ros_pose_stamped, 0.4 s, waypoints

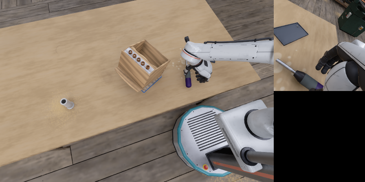R 469 223 68, 8 6 -100, -30 -95 -8, 56, tips 21 28 177, 30 105 178, 6 105 178, -18 106 173, -39 108 155. Base. Camera 198 706 838, 32 -14 -94, -32 -95 3
pose: {position: {x: 0.4687, y: 0.2228, z: 0.0678}, orientation: {x: -0.987, y: 0.154, z: -0.033, w: 0.037}}
gripper: {position: 0.0559}
thumb: {thumb_x: 0.0212, thumb_y: 0.0278, thumb_z: 0.1767}
index: {index_x: 0.0302, index_y: 0.1050, index_z: 0.1778}
middle: {middle_x: 0.0060, middle_y: 0.1050, middle_z: 0.1776}
ring: {ring_x: -0.0178, ring_y: 0.1058, ring_z: 0.1729}
little: {little_x: -0.0395, little_y: 0.1084, little_z: 0.1553}
base: {forward: 0.0000, left: 0.0000, turn_left: 0.000}

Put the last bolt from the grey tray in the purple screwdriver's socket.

pose: {position: {x: 0.4685, y: 0.2224, z: 0.0720}, orientation: {x: -0.987, y: 0.155, z: -0.032, w: 0.036}}
gripper: {position: 0.0557}
thumb: {thumb_x: 0.0213, thumb_y: 0.0280, thumb_z: 0.1759}
middle: {middle_x: 0.0060, middle_y: 0.1051, middle_z: 0.1776}
ring: {ring_x: -0.0178, ring_y: 0.1064, ring_z: 0.1729}
little: {little_x: -0.0395, little_y: 0.1086, little_z: 0.1553}
base: {forward: 0.0000, left: -0.0004, turn_left: 0.000}
